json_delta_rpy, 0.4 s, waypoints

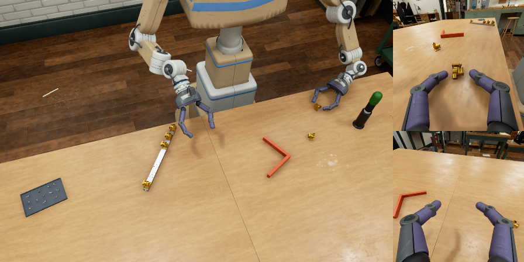R 497 -300 186, 87 16 -47, 18 -98 0, 69, tips 0 -43 146, 0 43 146. L 397 286 16, 37 -88 -30, -92 -38 -2, 42, tips 0 29 146, 0 -29 146. Base. Camera 1152 -526 1131, -56 18 -81, 29 96 1

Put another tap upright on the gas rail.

{"right": {"position": {"x": -0.1, "y": 0.2, "z": 0.1}, "rotation": {"roll": -0.1, "pitch": 0.0, "yaw": 0.0}, "thumb": {"thumb_x": 0.0, "thumb_y": -0.1, "thumb_z": 0.0}, "index": {"index_x": 0.0, "index_y": 0.3, "index_z": 0.0}}, "left": {"position": {"x": 4.3, "y": -9.7, "z": -3.2}, "rotation": {"roll": 0.1, "pitch": 0.0, "yaw": 0.0}, "thumb": {"thumb_x": 0.0, "thumb_y": 0.2, "thumb_z": 0.1}, "index": {"index_x": 0.0, "index_y": -0.3, "index_z": 0.1}}, "base": {"forward": 0.0, "left": 0.2, "turn_left": 0.0}}
